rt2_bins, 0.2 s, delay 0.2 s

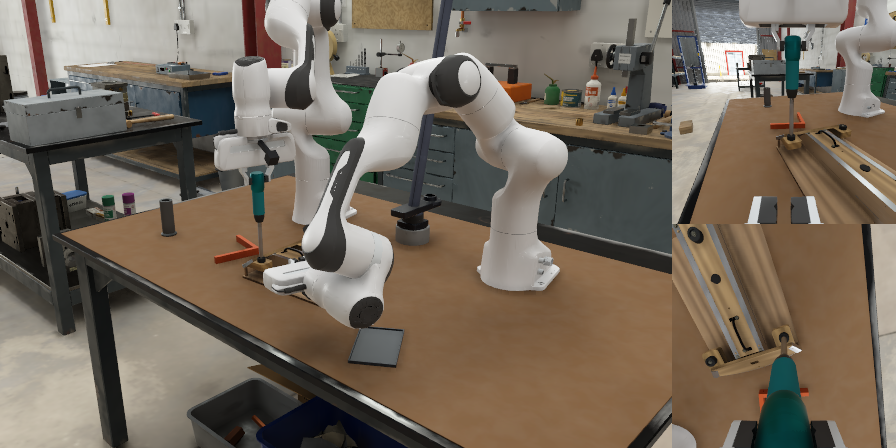R 486 -102 268, 1 3 -100, 97 -25 0, 34. L 577 142 143, -28 -96 0, -96 28 0, 9. Camera 1456 1134 686, -67 -67 -33, -70 71 -1

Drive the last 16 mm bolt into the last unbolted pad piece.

0 128 127 125 128 128 128 254 128 128 128 128 128 128 225
